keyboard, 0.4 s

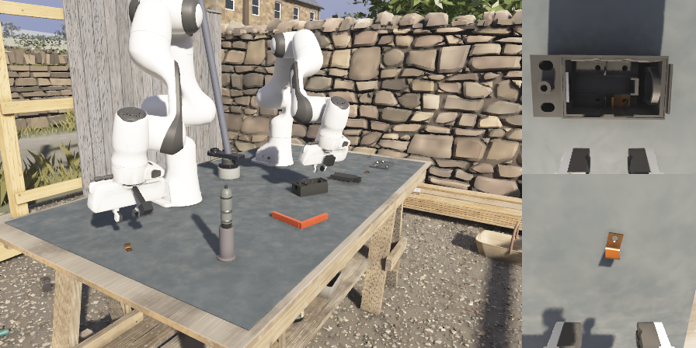R -354 391 993, -15 98 13, -71 -2 -70, 35. L 231 381 1477, -17 94 30, 87 0 48, 24. Camera 490, 0 27 96, 100 -2 0

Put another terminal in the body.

R> f8 s1 k5 e25 j1 x10 L> d48 r11 w55 k2 e9 j1 z15
